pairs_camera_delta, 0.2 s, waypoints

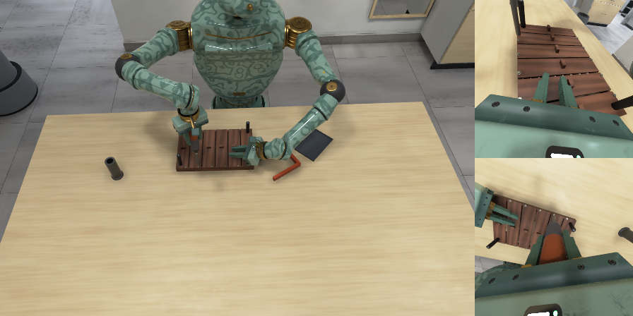R -155 -69 1257, 1 58 82, -85 43 -29, 34. L -15 -24 1424, -84 3 54, 32 -78 54, 20. Base. Camera 1190, -1 -58 -82

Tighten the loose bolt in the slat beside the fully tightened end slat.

R: position x=+1 y=+7 z=+4 grip=-34 | L: position x=+0 y=+3 z=+5 rotation rx=-0.2 ry=+0.7 rz=-0.4 | base forward=+0 left=+0 turn_left=+0.0
